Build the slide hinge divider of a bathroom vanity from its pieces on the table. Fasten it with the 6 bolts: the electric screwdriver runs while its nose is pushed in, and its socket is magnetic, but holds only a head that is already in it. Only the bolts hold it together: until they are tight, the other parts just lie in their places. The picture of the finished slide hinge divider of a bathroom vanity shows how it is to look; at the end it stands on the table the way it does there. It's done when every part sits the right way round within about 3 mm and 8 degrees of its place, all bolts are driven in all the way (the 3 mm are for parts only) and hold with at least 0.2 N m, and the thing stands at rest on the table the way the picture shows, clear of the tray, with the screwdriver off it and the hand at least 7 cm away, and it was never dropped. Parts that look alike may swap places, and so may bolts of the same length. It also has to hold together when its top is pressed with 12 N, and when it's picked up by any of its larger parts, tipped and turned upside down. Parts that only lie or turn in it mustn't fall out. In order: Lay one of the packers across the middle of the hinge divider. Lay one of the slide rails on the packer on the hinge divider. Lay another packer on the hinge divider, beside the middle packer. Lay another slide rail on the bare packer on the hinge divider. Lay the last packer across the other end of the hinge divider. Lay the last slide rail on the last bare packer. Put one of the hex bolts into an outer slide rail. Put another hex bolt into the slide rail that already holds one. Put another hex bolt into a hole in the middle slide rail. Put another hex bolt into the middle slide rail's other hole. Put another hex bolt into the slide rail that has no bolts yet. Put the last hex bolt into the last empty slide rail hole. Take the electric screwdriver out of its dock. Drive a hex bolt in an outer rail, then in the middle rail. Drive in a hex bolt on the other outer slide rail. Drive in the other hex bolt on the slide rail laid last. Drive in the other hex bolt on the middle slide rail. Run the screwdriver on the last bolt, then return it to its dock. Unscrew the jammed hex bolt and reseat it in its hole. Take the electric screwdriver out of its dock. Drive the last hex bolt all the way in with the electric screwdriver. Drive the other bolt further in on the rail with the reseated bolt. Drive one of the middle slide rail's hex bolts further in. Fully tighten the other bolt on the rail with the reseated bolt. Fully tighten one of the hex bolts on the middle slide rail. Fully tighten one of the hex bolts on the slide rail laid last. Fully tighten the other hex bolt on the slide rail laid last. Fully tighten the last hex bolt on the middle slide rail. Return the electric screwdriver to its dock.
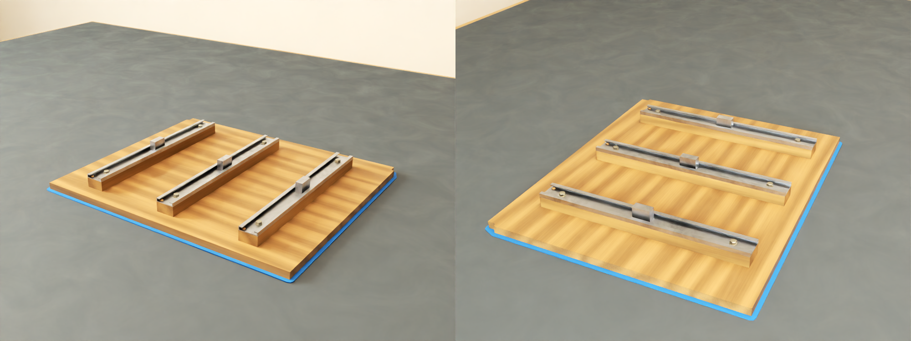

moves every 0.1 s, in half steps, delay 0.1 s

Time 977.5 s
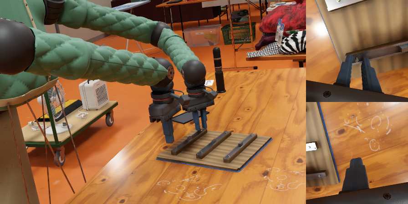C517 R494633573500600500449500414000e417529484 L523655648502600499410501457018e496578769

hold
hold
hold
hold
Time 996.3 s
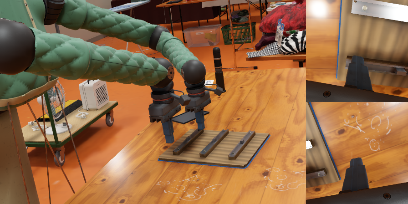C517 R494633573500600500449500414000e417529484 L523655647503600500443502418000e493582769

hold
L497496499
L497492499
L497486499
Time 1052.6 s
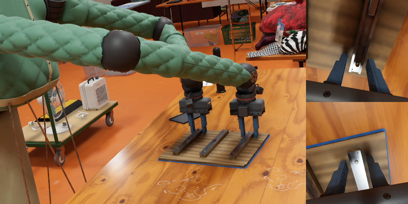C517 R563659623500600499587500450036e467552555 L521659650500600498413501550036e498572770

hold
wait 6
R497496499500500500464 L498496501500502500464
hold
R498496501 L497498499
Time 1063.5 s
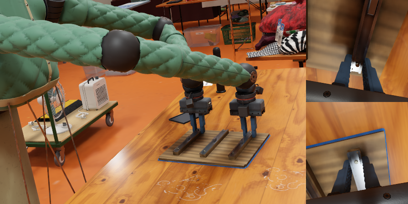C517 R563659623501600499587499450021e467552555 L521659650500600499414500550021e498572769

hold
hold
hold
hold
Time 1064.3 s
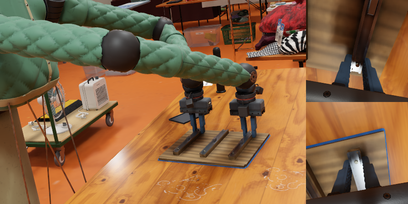C517 R563659623501600499587499450021e467552555 L521659650500600499414500550021e498572769

hold
L508498494
hold
hold
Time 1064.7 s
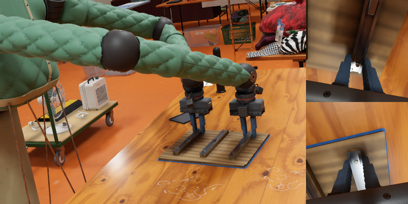C517 R563659623501600499587498450021e467552554 L521659650499600499414500550021e498572769

hold
hold
hold
hold
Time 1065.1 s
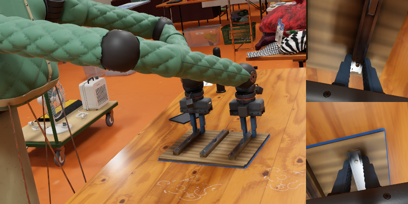C517 R563659623501600499587498450021e467552554 L521659650499600499414500550021e498572769

L506498495498498496500
hold
hold
hold
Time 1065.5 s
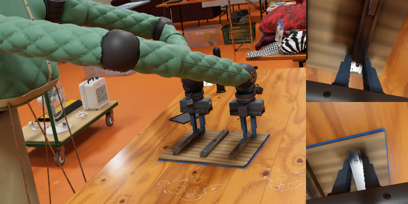C517 R563659623501600499587498450021e467552554 L521659650500600499414500550021e498572769

hold
hold
R489498505 L508498494
hold
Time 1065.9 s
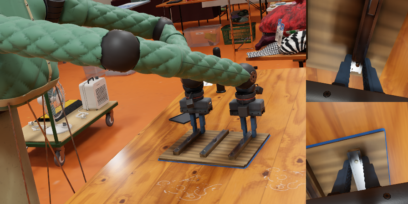C517 R563659623501600499587498450021e467552554 L521659650500600499413500550021e498572769

R488498506 L510498493
L512498492
R486498507
hold
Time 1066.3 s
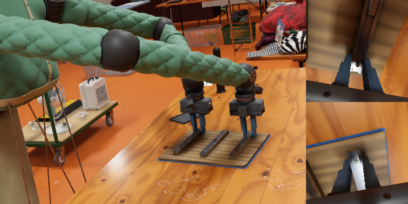C517 R563659623502600499587498450021e467552554 L521659650499600499414499550021e498572769

hold
hold
hold
hold
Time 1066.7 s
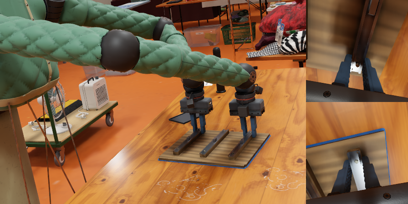C517 R563659622502600499587498450021e467552554 L521659650499600499414499550021e498572769

hold
hold
hold
hold
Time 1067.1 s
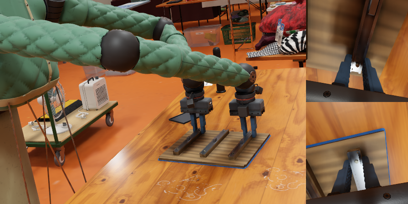C517 R563659622502600499587498450021e467552554 L521659650499600499414499550021e498572769

hold
R485498510
L512498492
R483498511 L512498489
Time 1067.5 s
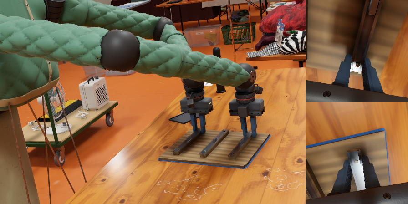C517 R563659622502600499587498450021e467552554 L521659650499600500413499550021e499572768

hold
hold
R482498514
hold
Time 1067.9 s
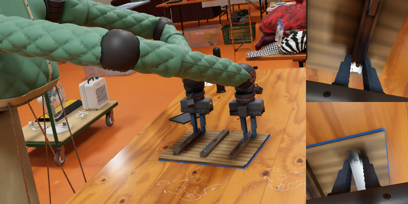C517 R563659622502600499587497450021e467552554 L521659650499600499414499551021e499572768

hold
hold
hold
hold
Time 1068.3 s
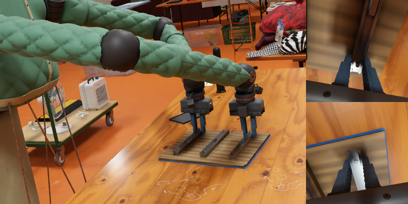C517 R563659622502600499587497450021e467552554 L521659650498600500414499550021e499572768

hold
hold
hold
hold
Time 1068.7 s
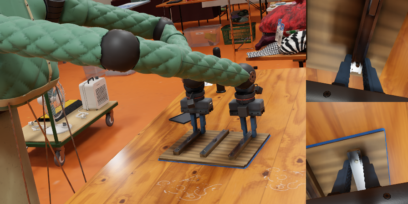C517 R563659622503600499587497450021e467552554 L521659650498600500414499550021e499572768

L515498490
R481498512 L517498489
R480498513 L519498488
hold
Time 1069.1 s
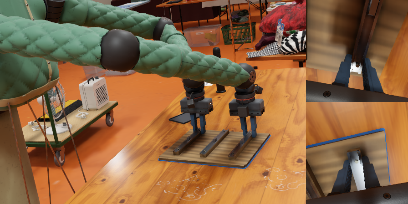C517 R563659622503600499587497450021e467552554 L521659650499600500414499550021e499572768

R479498515
hold
hold
hold
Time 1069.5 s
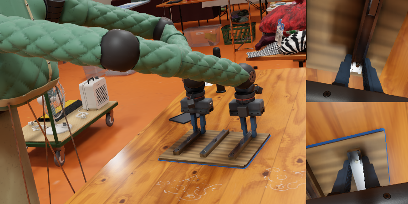C517 R563659622503600498587497450021e467552554 L521659650498600500414498551021e499572768

L518498486
hold
hold
hold
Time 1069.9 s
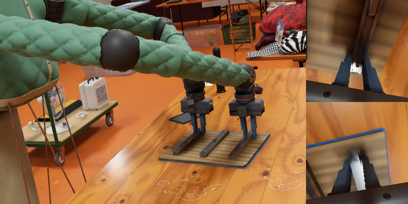C517 R563659622503600498587497450021e467552553 L521659650498600500414498551021e499573768

hold
hold
hold
hold
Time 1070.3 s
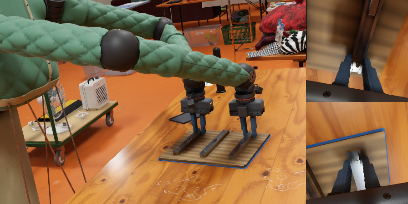C517 R563659622503600498587497450021e467552553 L521659650498600500414498551021e499573768

hold
hold
hold
hold
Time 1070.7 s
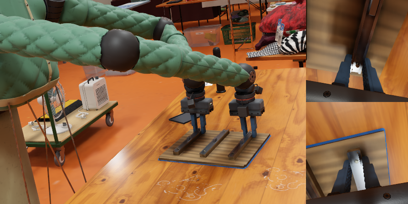C517 R563659622503600498587497450021e467552553 L521659650498600500414498551021e499573768

hold
hold
hold
hold
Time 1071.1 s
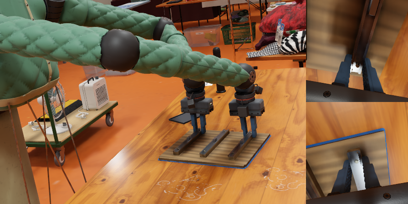C517 R563659622503600498586497450021e467552553 L521659650498600500414498551021e499573768

hold
R480498514 L515498490
R482498514 L513498491
R484498513 L510498493
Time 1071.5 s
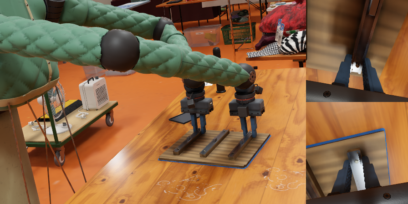C517 R563659622503600499587497450021e467552553 L521659650499600500414499551021e499572768

R486498512 L508498494
R488498511 L504498495
R489498510 L503498496
R492498506 L501498497
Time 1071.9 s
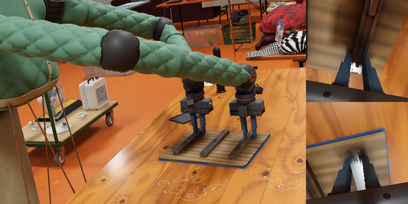C517 R563659622502600499587498450021e467552554 L521659650499600499414500550021e498573769

R494498505 L497498499
R496498505 L496498500
R497498504 L494498501
hold
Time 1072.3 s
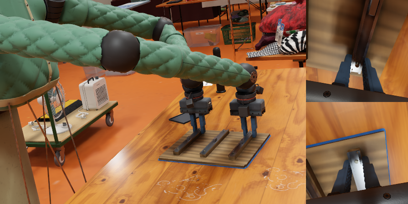C517 R563659622501600500587499451021e467552554 L521659650501600498413502550021e498573769

hold
R496498502500500500500
hold
hold
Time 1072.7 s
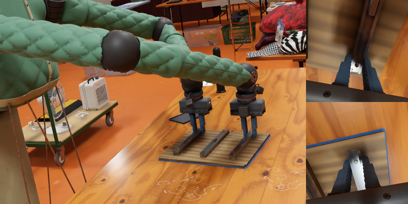C517 R563659622501600499587499450021e467552554 L521659650501600498413502550021e498573770

hold
hold
hold
hold
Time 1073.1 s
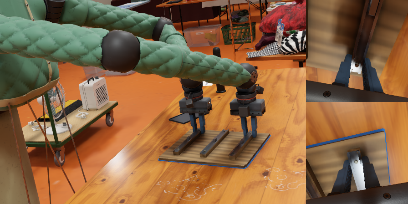C517 R563659623501600499587499450021e467552554 L521659650501600498413502550021e498573770

hold
hold
hold
hold
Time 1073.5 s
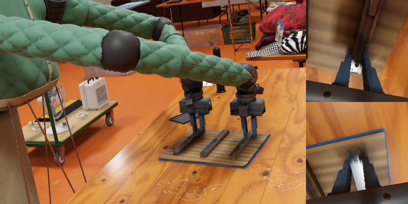C517 R563659623501600499587499450021e467552554 L521659650501600498413502550021e498573770

hold
hold
hold
hold
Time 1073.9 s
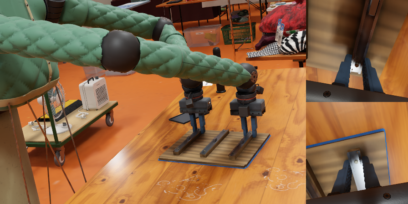C517 R563659623501600499587499450021e467552554 L521659650501600498413502550021e498573770

hold
hold
hold
hold
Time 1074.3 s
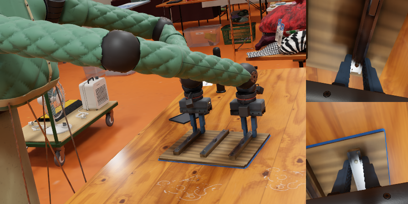C517 R563659623501600499587499450021e467552554 L521659650501600498413502550021e498573770

hold
hold
hold
hold
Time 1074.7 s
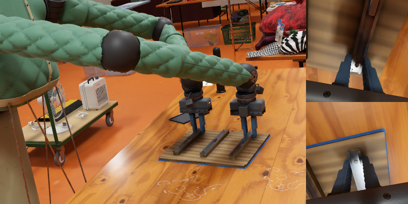C517 R563659623501600499587499450021e467552554 L521659650501600498413502550021e498573770

hold
hold
hold
hold
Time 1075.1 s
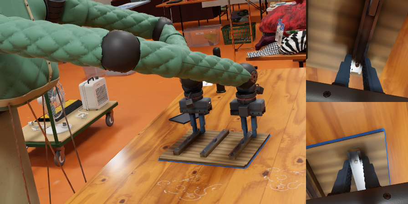C517 R563659623501600499587499450021e467552554 L521659650501600498413502550021e498573770

hold
hold
hold
hold
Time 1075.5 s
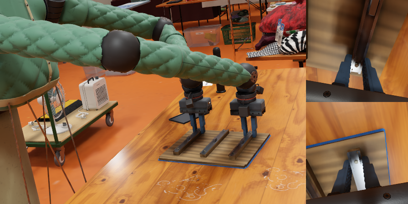C517 R563659623501600499587499450021e467552554 L521659650501600498413502550021e498573770

hold
hold
hold
hold
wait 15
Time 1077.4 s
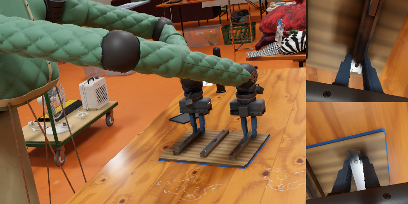C517 R563659623501600499587499450021e467552554 L521659650501600498413502550021e498573770

hold
hold
L495498503
R498500501
L493498504
